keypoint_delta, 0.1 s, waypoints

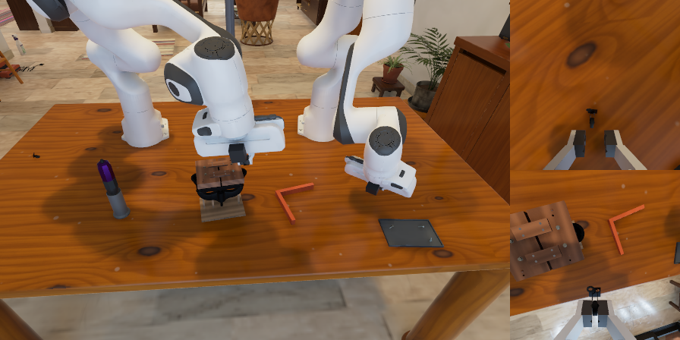R -20 432 575, 17 97 16, 98 -16 -8, 6. L 391 624 704, 30 86 41, 81 0 -59, 20. Camera 669, 1 63 78, 100 -1 0

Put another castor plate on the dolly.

R500502507500500492492501500 L500499500500501499500501499
